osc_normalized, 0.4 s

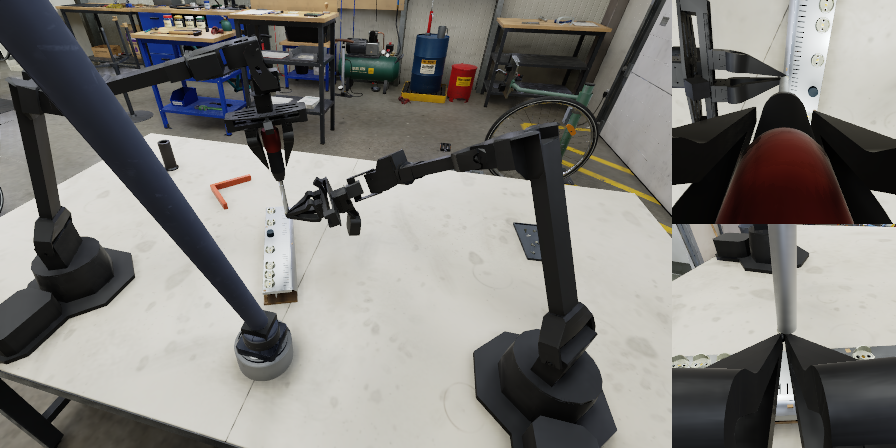R 271 43 120, -36 86 -37, 92 39 0, 2. L 267 65 255, 2 -10 -100, -41 91 -10, 34. Camera -310 -211 571, 77 20 -60, 26 -97 1

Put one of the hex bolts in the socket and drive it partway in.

[0.000, -0.002, -0.003, -0.004, -0.002, 0.000, 1.00, -0.002, 0.002, -0.005, 0.007, -0.026, -0.307, 0.27]
